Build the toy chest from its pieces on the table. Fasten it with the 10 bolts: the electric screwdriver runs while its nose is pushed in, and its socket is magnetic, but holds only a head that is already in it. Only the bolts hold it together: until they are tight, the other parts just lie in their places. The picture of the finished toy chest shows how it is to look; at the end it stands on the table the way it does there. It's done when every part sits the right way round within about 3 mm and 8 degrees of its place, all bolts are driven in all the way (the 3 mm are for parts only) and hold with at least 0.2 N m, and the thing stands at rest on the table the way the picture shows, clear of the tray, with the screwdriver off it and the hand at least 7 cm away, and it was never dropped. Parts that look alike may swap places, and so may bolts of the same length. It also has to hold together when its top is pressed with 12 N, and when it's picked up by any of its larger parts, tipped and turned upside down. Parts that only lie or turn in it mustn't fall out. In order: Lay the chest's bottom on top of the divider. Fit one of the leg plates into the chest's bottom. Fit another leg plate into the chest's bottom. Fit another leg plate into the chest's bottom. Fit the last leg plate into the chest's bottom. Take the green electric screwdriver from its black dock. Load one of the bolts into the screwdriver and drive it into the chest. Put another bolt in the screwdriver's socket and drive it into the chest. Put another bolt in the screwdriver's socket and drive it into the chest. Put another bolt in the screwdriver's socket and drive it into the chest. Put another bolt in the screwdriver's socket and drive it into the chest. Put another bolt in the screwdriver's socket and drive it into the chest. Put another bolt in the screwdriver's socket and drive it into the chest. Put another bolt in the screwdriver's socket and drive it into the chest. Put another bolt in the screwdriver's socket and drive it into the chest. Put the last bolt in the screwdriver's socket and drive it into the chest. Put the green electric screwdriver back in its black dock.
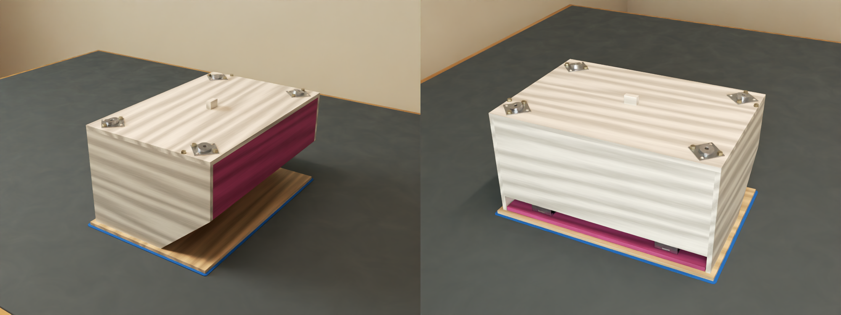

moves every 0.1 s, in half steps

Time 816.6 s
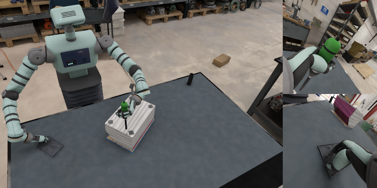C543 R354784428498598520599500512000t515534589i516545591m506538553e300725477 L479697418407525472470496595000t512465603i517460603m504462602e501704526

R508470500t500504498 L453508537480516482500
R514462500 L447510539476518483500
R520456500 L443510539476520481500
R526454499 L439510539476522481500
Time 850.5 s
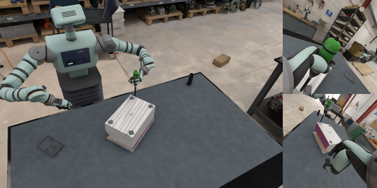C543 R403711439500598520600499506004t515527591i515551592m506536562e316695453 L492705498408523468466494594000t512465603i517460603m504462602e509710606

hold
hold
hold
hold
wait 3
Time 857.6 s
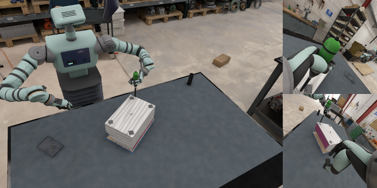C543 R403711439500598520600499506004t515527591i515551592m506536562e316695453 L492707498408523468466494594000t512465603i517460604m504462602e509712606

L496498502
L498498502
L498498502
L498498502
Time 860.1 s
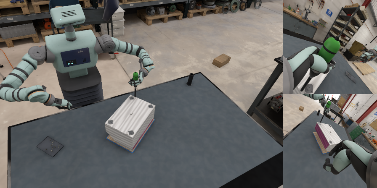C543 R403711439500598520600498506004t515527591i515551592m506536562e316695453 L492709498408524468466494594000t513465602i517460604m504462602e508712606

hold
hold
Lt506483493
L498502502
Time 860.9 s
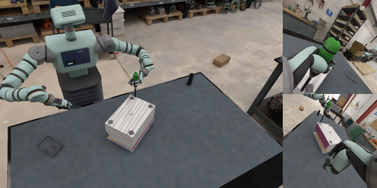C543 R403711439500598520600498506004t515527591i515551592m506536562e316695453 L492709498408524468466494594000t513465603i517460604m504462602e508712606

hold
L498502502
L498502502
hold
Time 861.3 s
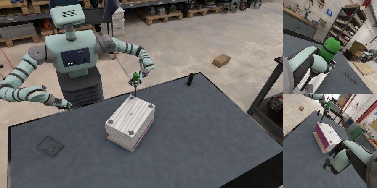C543 R403711439500598520600498506004t515527591i515551592m506536562e316695453 L492709498408524468466494594000t513465603i517460604m504462602e508712606

hold
hold
L498502502
hold
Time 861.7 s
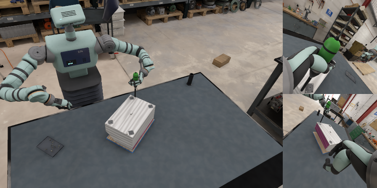C543 R403711439500598520600498506004t515527591i515551592m506536562e316695453 L492709498408524468466494594000t513465603i517460604m504462602e508713606

L498502502
hold
hold
L498502502
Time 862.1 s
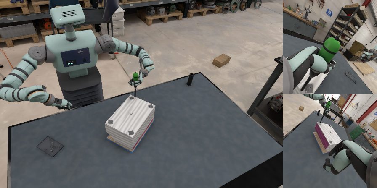C543 R403711439500598520600498506004t515527591i515551592m506536562e316695453 L492709498408524468466494594000t513465603i517460604m504462602e508713606

hold
L498502502
hold
L498504502
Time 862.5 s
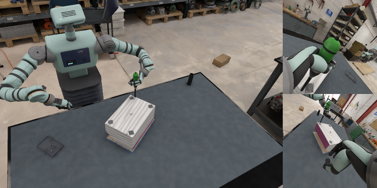C543 R403711439500598520600498506004t515527591i515551592m506536562e316695453 L492710498408524468466494594000t513465603i517460604m504462602e508713606

hold
hold
hold
hold
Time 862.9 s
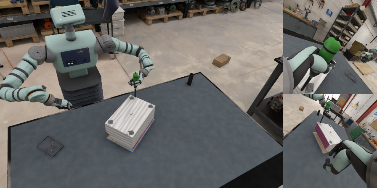C543 R403711439500598520600498506004t515527591i515551592m506536562e316695453 L492710498408524468466494594000t513465603i517460604m504462602e508713606

hold
hold
hold
hold
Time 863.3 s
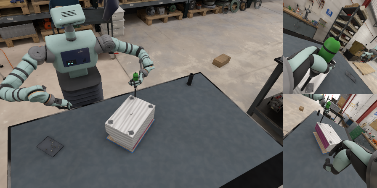C543 R403711439500598520600498506004t515527591i515551592m506536562e316695453 L492710498408524468466494594000t513465603i517460604m504462602e508713606

hold
L498502502
hold
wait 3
L498500502
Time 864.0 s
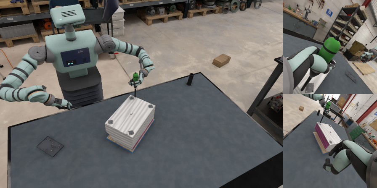C543 R403711439500598520600498506004t515527591i515551592m506536562e316695453 L492710498408524468466494594000t513465603i517460604m504462602e508713606

L498498502
L498496502
L498494502
L498492502
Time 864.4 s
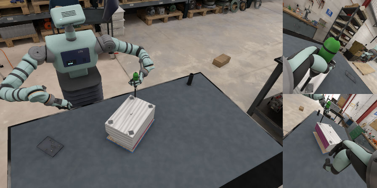C543 R403711439500598520600499506004t515527591i515551592m506536562e316695453 L492709498408523468466494594000t513465603i517460604m504462602e508713606

L498490502
L498480502
L496468502
L496456502
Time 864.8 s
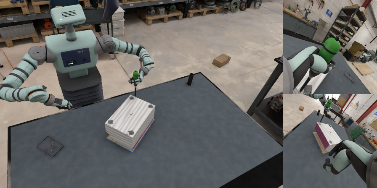C543 R403711439500598520600499506004t515527591i515551592m506536562e316695453 L492706498408523468466494594000t512465603i517460604m504462602e509711606

L498446504
L500450502
L500462500
L498476500
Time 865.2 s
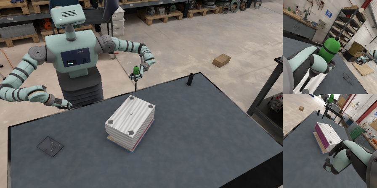C543 R403711439500598520600499506004t515527591i515551592m506536562e316695453 L493696498408523468466494594000t512465603i517460604m504462602e512705605

hold
hold
hold
hold
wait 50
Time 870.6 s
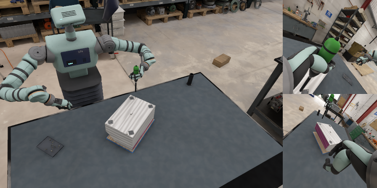C543 R403711439500598520600499506004t515527591i515551592m506536562e316695453 L493696498408522468466494594000t512465603i517460604m504462602e512705605

R492502500500504498500
R486508496500512498500
R476518493500524500500
R466530487500534500500t500501500
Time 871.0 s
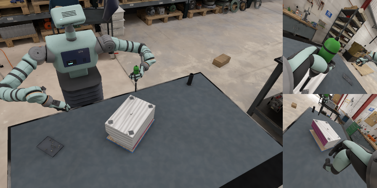C543 R400715437503598520600498493004t515527591i515551592m506536562e312696455 L493696498408522468466494594000t512465603i517460604m504462602e512705605

R458540483500546500500
R452550479500556500500e441520537
R445554477500562500500i500499500
R441558477500566500500t500501500
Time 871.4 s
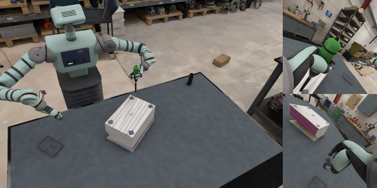C543 R389726432511598517587498451003t515528591i515551592m506536562e299700463 L492696498408522468466494594000t512465603i517460604m504462602e512705605

R439560477500566502500t500502499i501498499
R439560475500566502500t500505498i501495498m500500498e459518539
R441560475500566500500t500505497i501495497m500500497
R443562477500564500500t500503499i500497499
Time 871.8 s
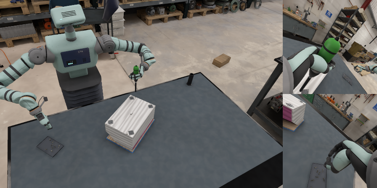C543 R376740426518598510552499415000t515532589i516547590m506536560e289703472 L492696498408522468466494594000t512465603i517460604m504462602e512705605

R446566481500558502500t499498502i499502502m499500502
R450572483500552502500m499500502
R454578483498546502500t500497501
R460584485498540502500i500501500m500500501
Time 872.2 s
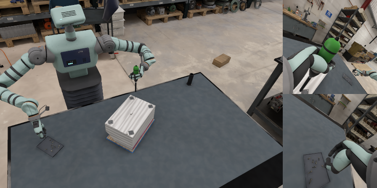C543 R365757421520598503517499401000t514530590i515549592m505536561e286711479 L492696498408523468466494594000t512465603i517460604m504462602e512705605

R466586487500534502500
R470584487500530500500
R474574491500524500500
R480558494500518502500
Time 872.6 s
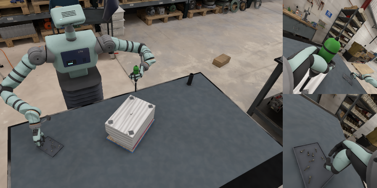C543 R359774418521598499496500400001t515529590i515549592m505536562e289722484 L492696498408523468466494594000t512465603i517460604m504462602e512705605

R486540496498514502500
R490524496498510502500
R496510498
hold
